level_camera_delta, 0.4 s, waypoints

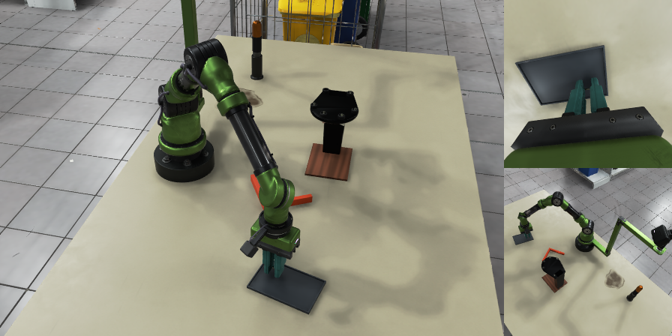R 43 873 771, 0 100 0, -88 0 47, 15. Camera 898, 0 61 79, 100 1 0

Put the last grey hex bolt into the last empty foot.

R501508498500500500510
